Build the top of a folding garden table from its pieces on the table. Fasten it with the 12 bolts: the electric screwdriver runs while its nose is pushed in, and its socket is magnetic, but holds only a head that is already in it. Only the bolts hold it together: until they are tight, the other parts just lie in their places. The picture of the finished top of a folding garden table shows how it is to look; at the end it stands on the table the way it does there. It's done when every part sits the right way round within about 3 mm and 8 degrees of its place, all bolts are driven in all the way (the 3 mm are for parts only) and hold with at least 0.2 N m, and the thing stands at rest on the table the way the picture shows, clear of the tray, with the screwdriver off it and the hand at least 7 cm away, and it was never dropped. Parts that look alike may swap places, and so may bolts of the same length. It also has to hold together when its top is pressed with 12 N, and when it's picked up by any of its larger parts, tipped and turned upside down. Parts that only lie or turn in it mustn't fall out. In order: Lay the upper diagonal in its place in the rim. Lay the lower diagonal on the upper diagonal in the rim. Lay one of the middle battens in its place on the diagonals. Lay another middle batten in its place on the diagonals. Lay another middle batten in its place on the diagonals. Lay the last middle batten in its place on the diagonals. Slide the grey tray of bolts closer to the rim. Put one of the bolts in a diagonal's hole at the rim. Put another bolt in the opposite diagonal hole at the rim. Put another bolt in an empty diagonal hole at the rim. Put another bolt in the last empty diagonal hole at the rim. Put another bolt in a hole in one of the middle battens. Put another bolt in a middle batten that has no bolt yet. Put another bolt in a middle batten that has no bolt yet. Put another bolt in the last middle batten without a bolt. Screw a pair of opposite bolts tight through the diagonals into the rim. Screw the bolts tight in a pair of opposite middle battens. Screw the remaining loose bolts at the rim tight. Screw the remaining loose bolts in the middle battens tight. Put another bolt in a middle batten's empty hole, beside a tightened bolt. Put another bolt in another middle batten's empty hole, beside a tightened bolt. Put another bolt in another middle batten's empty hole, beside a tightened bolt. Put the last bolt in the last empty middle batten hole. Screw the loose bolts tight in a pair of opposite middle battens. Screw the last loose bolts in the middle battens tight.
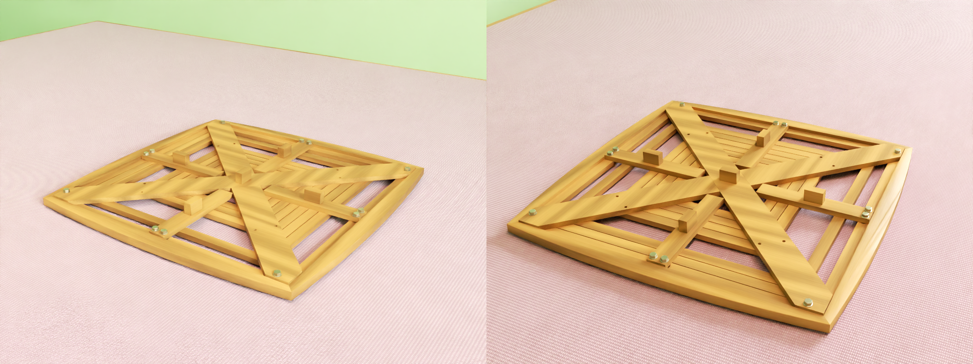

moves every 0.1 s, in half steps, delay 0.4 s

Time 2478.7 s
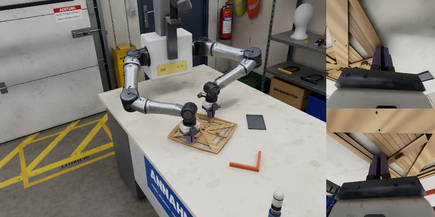C530 R525719535501600499594499535005e448669566 L559719593501600501593499536005e626644632

hold
hold
R498500500500484500500 L498498498500484500500
R494500496500448500500 L494498496500448500500e496500496
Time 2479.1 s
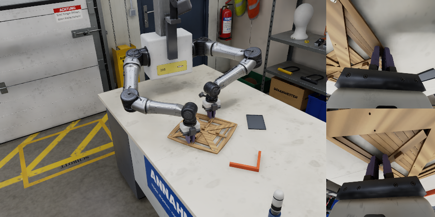C530 R525719535501600499595500531012e448669566 L559719593501600502595499532015e626644632

R490500494500420500500 L490500494500420500500
R490500492500412500500 L490500492500412500500
R492500492500410500507 L492500492500410500506e496508494
R496498490500410500500e498492496 L496500492500410500500
